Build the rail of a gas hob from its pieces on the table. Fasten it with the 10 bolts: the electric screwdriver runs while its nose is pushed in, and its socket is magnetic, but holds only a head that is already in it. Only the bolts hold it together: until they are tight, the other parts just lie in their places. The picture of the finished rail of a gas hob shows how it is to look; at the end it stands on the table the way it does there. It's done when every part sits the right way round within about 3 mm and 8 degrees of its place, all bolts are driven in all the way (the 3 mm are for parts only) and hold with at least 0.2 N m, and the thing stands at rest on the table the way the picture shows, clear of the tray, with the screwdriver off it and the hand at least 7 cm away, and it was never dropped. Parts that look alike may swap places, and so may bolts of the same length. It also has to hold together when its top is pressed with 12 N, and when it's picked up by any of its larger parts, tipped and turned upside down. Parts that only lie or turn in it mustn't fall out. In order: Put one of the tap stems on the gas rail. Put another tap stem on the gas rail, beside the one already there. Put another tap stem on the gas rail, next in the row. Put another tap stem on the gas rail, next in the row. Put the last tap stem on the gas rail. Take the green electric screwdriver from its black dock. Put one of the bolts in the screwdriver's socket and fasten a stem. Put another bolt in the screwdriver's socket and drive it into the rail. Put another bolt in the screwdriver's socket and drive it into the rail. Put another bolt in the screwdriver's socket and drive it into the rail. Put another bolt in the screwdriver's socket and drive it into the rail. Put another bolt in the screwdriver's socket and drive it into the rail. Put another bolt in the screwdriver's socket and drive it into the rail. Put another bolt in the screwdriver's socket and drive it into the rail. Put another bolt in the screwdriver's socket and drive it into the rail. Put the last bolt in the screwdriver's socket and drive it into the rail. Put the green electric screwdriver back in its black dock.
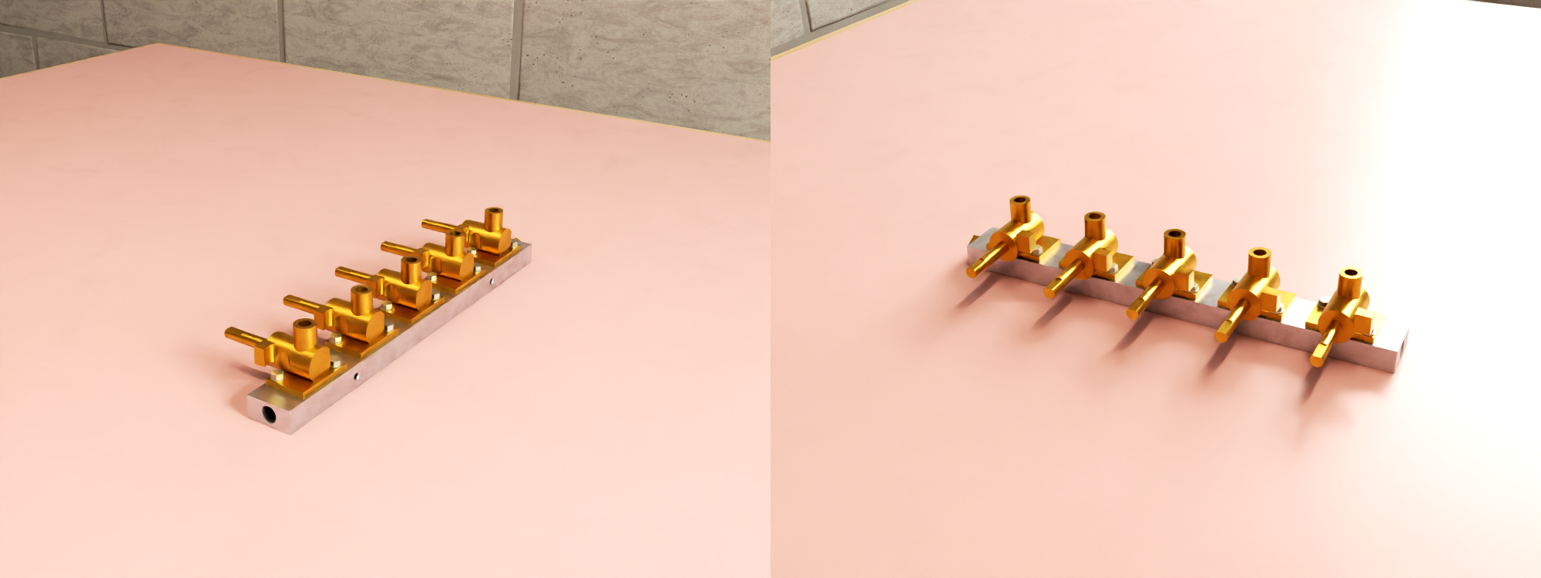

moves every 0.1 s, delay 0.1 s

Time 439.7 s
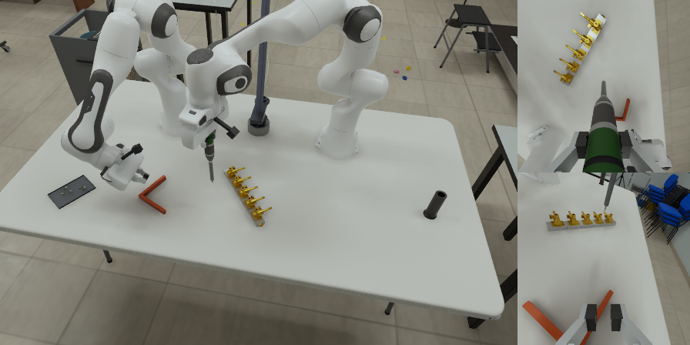C546 R405738468583553483499472404011e414620533 L468694466499600500451500413032e570611522

R446512508492489521500 L547524511
R448511508492488521500 L540530510
R447511508493488521500 L526534506
R447511508494487521500 L512533502
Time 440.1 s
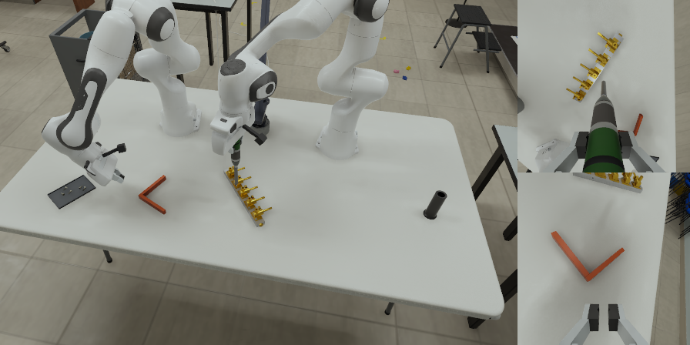C546 R382743471567573487524462410010e413620532 L488705470499600500451500413032e577607537

R446511508495486521500e501508489 L504526500
R446511509496486520500 L501517500
R446511509497486520500 L499507500
R446511509497485520500
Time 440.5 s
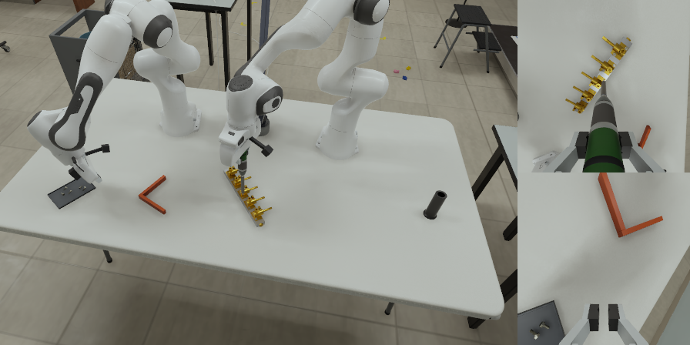C546 R360747475545589492552466421010e412623528 L491716471500600500451500413032e576608533

R446511508498484520500e499515483
R446511508499484519500
R448513507501485519500
R451516506501486518500
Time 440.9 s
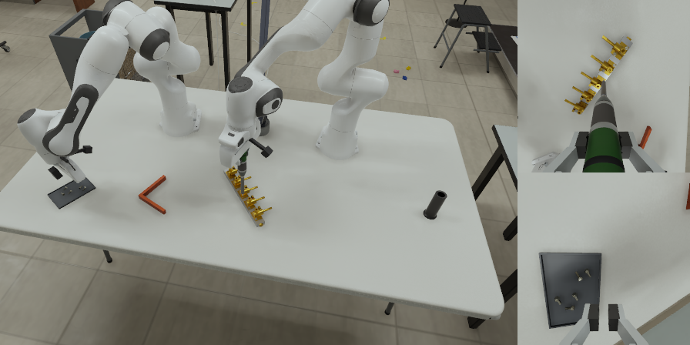C546 R337752479521598496576482437010e410629522 L491717471500600500451500413032e575608532

R464522505501489513500
R476525504501493508500e492523482
R489523501501497505500
R497518500
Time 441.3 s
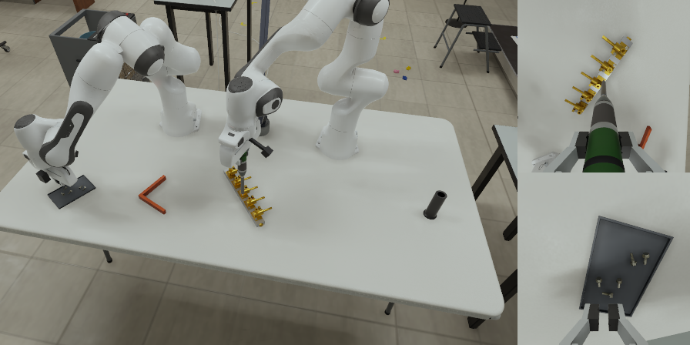C546 R321760481503600500587498451010e406638514 L491717471500600500451500413032e575608532

R500509500
R501504500
hold
hold
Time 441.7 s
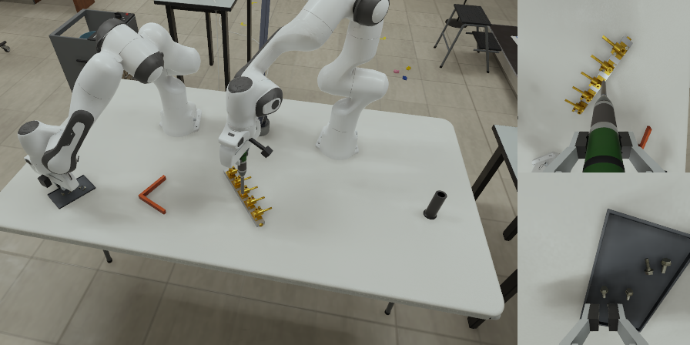C546 R320765481501600501587500451010e406642512 L491717471500600500451500413032e575608532

hold
R500500499
hold
R500500500
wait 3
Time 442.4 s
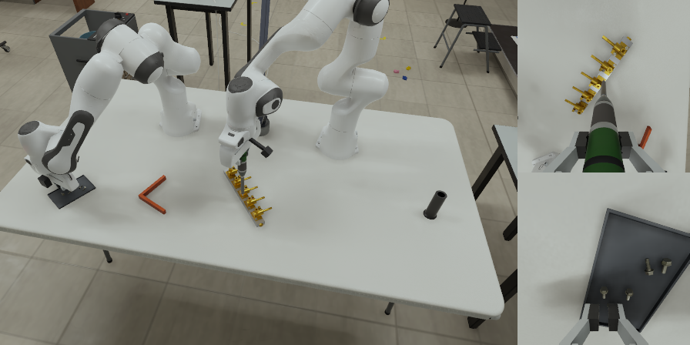C546 R320765481500600500587500451010e406642512 L491717471500600500451500413032e575608532

hold
hold
hold
hold
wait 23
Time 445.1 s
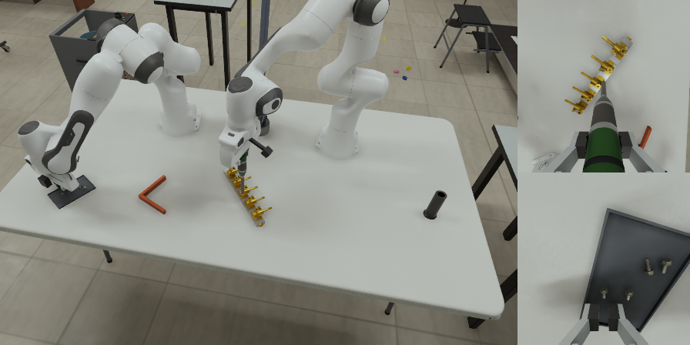C546 R320765481500600500587500451010e406642512 L491717471500600500451500413032e575608532

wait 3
R500501500
R500504500 L499500500
R500507500 L499502500
R500507500 L500503500
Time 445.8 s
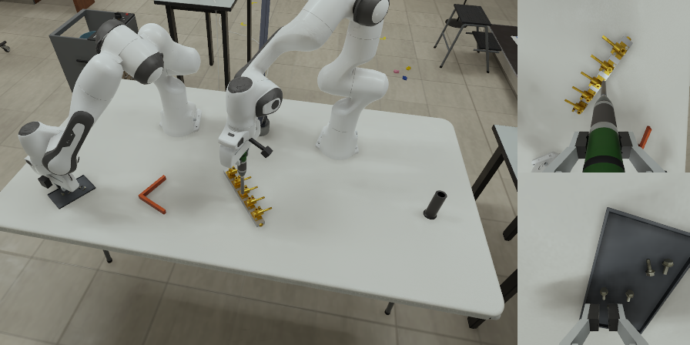C546 R320766481500600501587500451010e405643511 L491717471500600500451500413032e575608532

R500506500 L500502500
R501504500 L500502500
R501503500 L500503500
R500502499 L500503500
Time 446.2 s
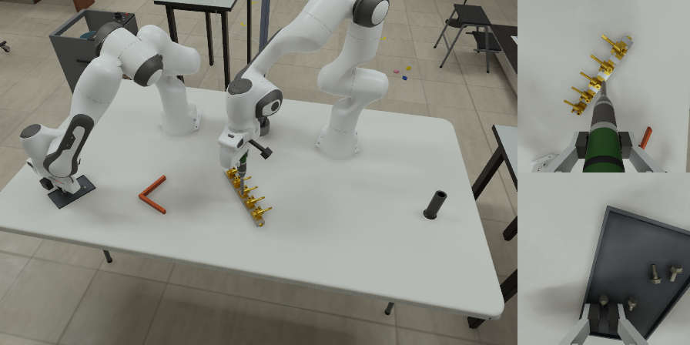C546 R320768481501600501587500451010e405644511 L491718471500600500451500413032e575608531

R499502500 L500502500
L500502500
R500501500500500500491
L500501500
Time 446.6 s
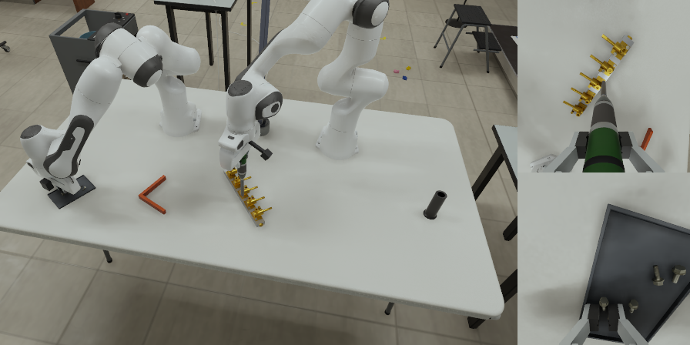C546 R320769481500600501587500451010e404644511 L491720471500600500451500413032e575609530

L500501500
hold
hold
hold
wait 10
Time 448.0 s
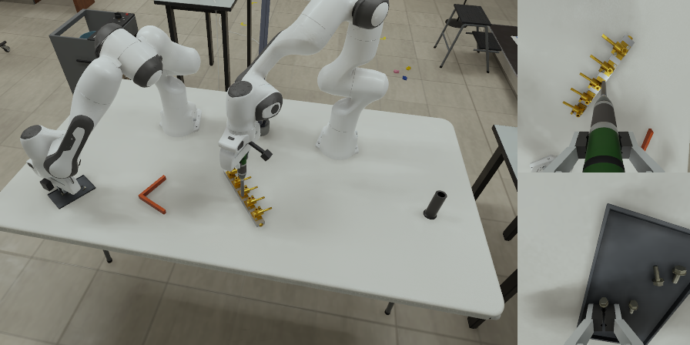C546 R320769481501600501587500451003e404644511 L491720471500600500451500413032e575609529

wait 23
R500498500
R500493500 L500501500
R502485500499500499500 L500503500
R507476499499502497500 L500505500
R518473497499505494500 L500504500
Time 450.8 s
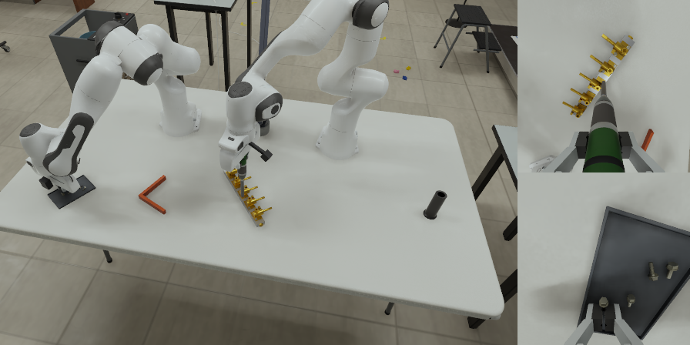C546 R320766481501600500587499451003e405642512 L491721471500600500451500413032e575609529

R534476493499509490500e515478515 L500504500
R547481492500513486500 L501505500
R553486491500514484500 L501505500
R554488491500514483500
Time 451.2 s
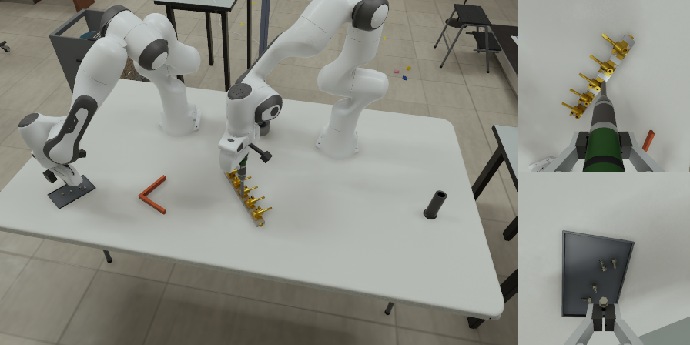C546 R336755479516599497577485438003e411630521 L491722471500600501451501413032e574609528

R556490491501514482500e507485515
R556490490502514482500
R555490491503513481500
R554489491503513481500
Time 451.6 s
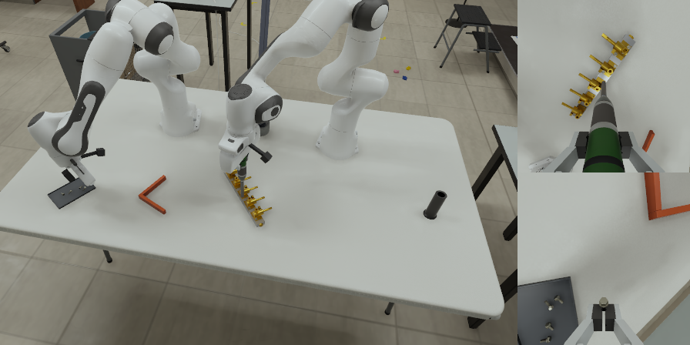C546 R356751475536593493560471425003e414625526 L491722471500600501451501413032e574609528

R554489491504513482500 L500504501
R555489491505512482500e504492510
R555488491506512481500
R555488491506511481500
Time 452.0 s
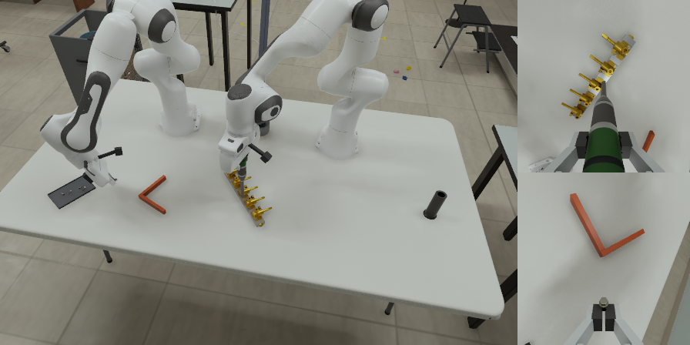C546 R379746471557581488535463414003e415621532 L491722471500600500451501413032e574609527

R554488492506510481500 L501504500
R554489493507510481500
R554489492508510480500e506499501
R555489491509509480500
